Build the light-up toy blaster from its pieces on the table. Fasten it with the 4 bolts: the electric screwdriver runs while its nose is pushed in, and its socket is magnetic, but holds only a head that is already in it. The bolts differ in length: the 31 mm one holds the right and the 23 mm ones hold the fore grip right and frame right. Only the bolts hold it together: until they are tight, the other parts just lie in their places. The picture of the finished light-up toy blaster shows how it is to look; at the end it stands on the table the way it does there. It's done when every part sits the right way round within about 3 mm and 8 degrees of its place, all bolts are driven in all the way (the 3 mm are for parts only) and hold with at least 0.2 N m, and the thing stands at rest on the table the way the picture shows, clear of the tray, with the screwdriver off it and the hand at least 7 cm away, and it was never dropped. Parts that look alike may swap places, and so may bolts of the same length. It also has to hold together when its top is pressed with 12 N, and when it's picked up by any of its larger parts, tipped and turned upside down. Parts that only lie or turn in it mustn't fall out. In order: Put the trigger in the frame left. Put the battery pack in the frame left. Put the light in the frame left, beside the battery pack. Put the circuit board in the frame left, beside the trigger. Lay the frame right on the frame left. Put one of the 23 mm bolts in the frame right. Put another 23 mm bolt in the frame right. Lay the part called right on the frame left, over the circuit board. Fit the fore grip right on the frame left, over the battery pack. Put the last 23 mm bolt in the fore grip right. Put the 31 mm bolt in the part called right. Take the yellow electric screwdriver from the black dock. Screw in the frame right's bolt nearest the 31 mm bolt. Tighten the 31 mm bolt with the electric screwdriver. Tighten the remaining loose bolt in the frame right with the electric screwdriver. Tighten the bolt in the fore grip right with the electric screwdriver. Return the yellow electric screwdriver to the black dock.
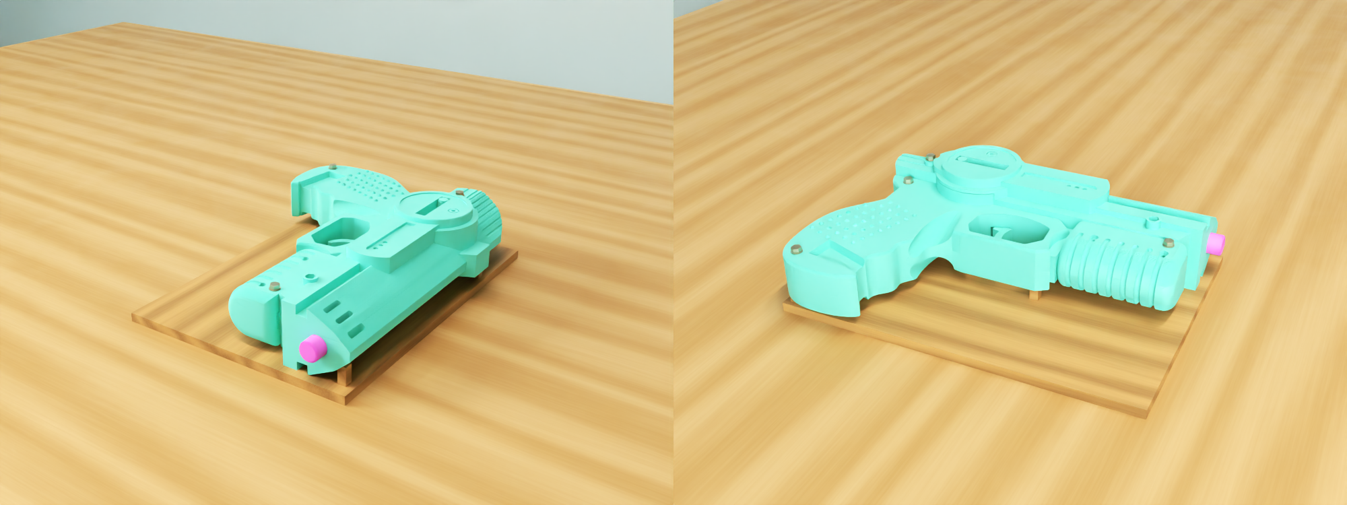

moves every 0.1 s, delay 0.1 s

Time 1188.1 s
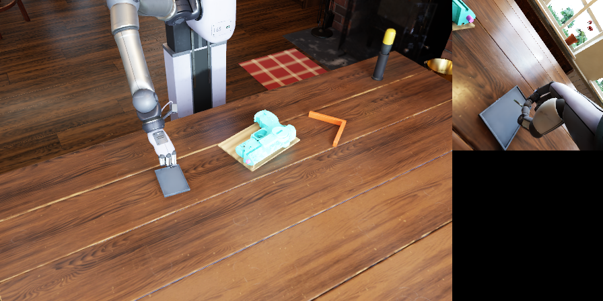C542 R461708467499600498552499415000t515534590i516545591m505538553r492536547e429613539

hold
hold
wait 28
R500496501
R500486500500500501500
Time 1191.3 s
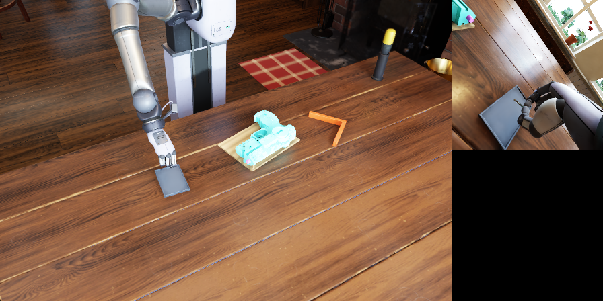C542 R461708467499600498552499415000t515534590i516545591m505538553r492536547e429613539

R498477500499499503500
R491472499496498507500
R484474499493498512500
R478479499490498516500
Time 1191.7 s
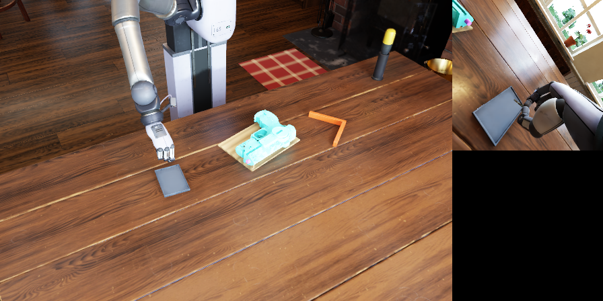C542 R459700467494600495553499415000t515534590i516545591m505538553r492536547e431608541

R477485498489497518500
R476489498488497519500
R476492497488497519500
R476492498488497519500
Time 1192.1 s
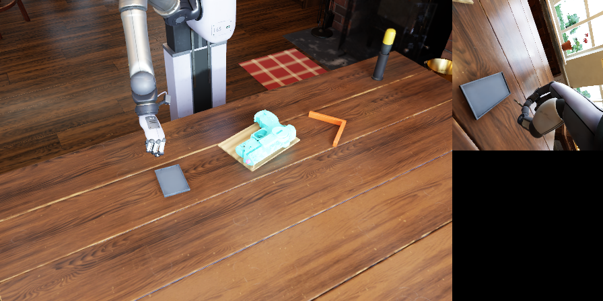C542 R450695465474595481556499417000t515534590i516545591m505538553r492536547e438599543

R476492498489497519500
R477492498489497518500
R478494498490497517500
R481495498491497514500
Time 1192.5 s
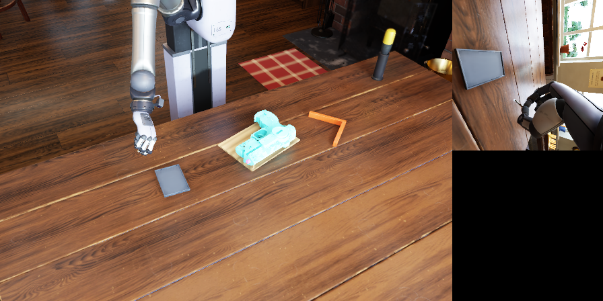C542 R440692464455583467559501420000t515534590i516545591m505538553r492536547e449596543

R485496500493498511500
R491497501496499507500
R497498501
hold
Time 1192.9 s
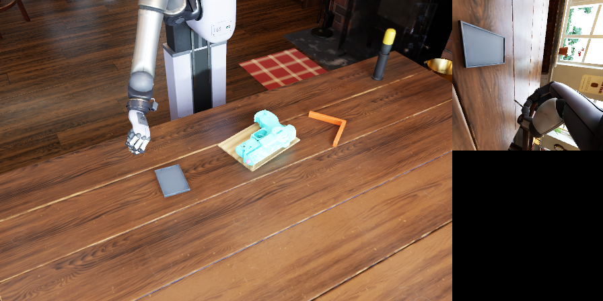C542 R435691463446574460561502421000t515534590i516545591m505538553r492536547e456596542

hold
hold
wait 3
B501503500
B502509500
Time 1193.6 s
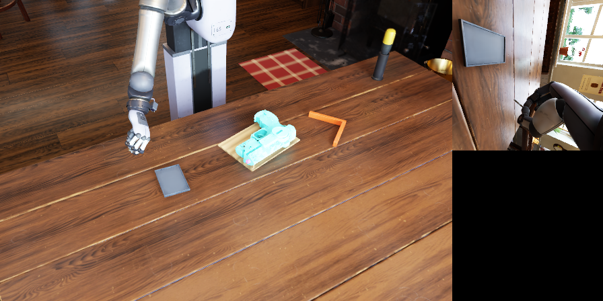C542 R435691463446574460561502421000t515534590i516545591m505538553r492536547e457596542

B503518500
B505527500
B506535500
B508542500
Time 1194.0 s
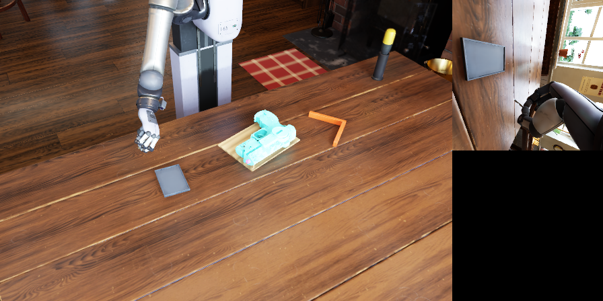C542 R443691466446574460561502421000t515534590i516545591m505538553r492536547e464596544

Ri500497499 B509549500
B510555500
B511560500
B512564500
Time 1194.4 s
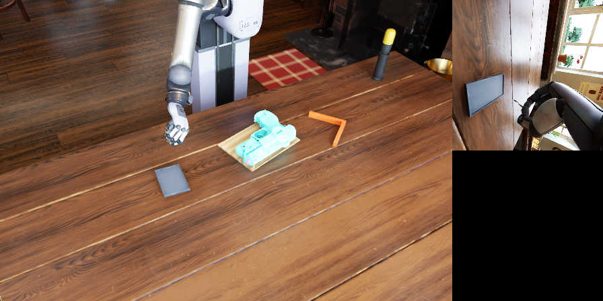C542 R464691473446574460561502421000t515534590i516545591m505538553r492536547e483596551

B512567500
B513569500
B513570500
B513569500
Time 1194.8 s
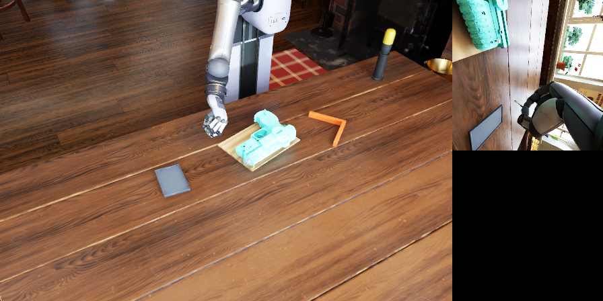C542 R492691483446574460561502421000t515534590i516545591m505538553r492536547e510596561

B513568500
B513566500
B512563500
B510558500
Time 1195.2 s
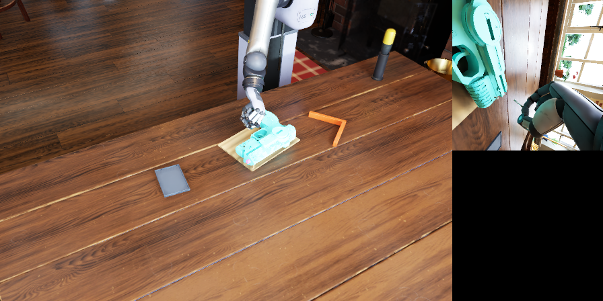C542 R520691493445574460561503421000t515534590i516545591m505538553r492536547e539596571

B509552500
B509546500
B508539500
B506532500
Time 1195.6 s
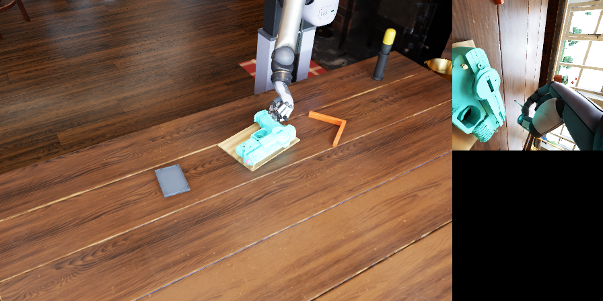C542 R541691501445574460561502421000t515534590i516545591m505538553r492536547e561596579

B504524500
B502515499
B501506500
hold
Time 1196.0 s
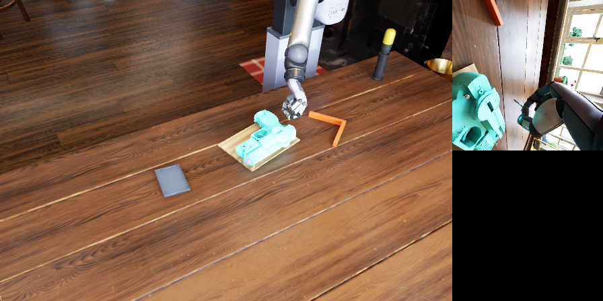C542 R550691504445574460561503421000t515534590i516545591m505538553r492536547e571596583

hold
hold
hold
hold
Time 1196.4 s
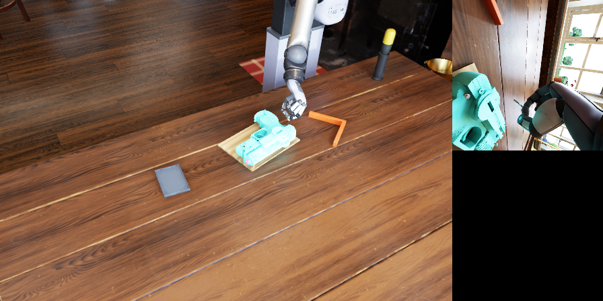C542 R549691503446574460561503421000t515534590i516545591m505538553r492536547e571596583

hold
hold
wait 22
Rt500505497
hold
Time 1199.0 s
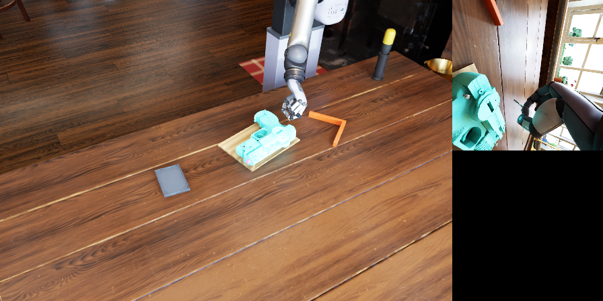C542 R549691504446574460561502421000t515534590i516545591m505538553r492536547e571596583

hold
hold
hold
hold
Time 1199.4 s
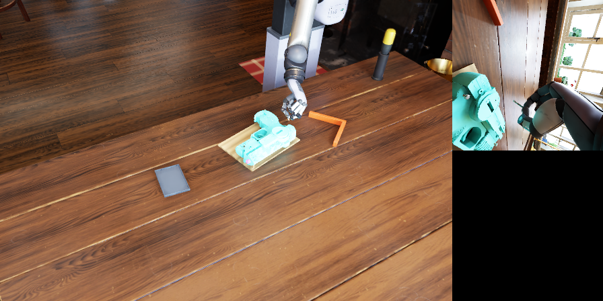C542 R549691504446574460561502421000t514534590i516545591m505538553r492536547e571596583

hold
hold
hold
hold
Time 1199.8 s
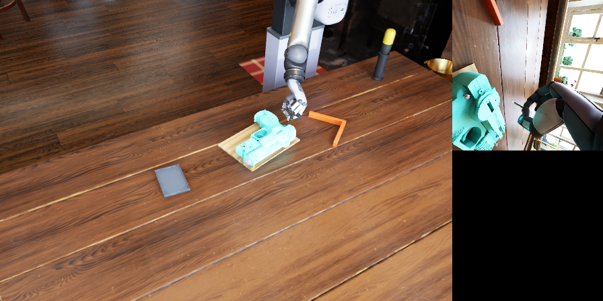C542 R549691504446574460561502421000t514534590i516545592m505538553r492536547e571596583

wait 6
Rt501504498
Ri501496498
hold
hold
hold
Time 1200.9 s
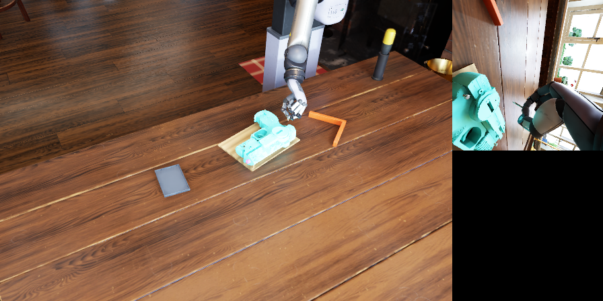C542 R549691504446574460561502421000t514534590i516545592m505538553r492536547e571596583

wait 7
R501500502
R502506507498500502500
R503513513497500503500
R504518516496500504500
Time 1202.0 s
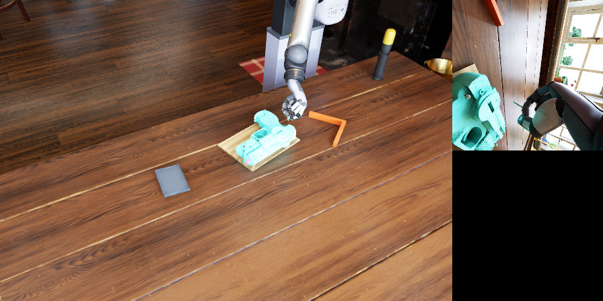C542 R550692504445573460561502421000t515534590i516545592m505538553r492536547e572597582

R503519516496500504500
R502518513497500504500
R501515509498500503500
R501512505
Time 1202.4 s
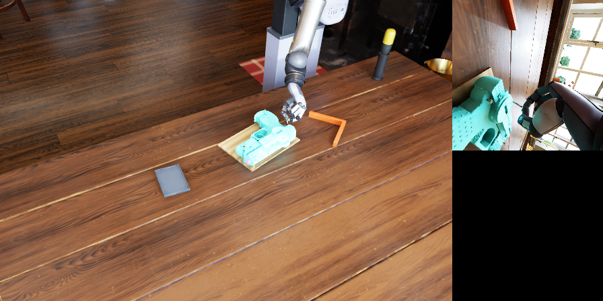C542 R550698509442569457561502421000t515534590i516545592m505538553r492536547e579601580

R501509503
R501506502t501504498
hold
hold
